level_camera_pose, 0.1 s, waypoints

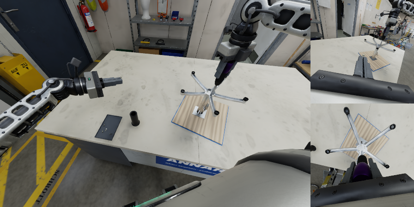R 278 274 392, 1 100 0, 95 -1 31, 37. L -153 300 378, 87 19 46, 46 0 -89, 2. Base. Head -18 50. Camera 571, 0 77 64, 100 0 0
R569569348501600500595499531037 L462575345587519546546500411002 B500500500 E500500

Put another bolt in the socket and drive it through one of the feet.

R569570348500600501595499530027 L462575345587520546547499412000 E503500
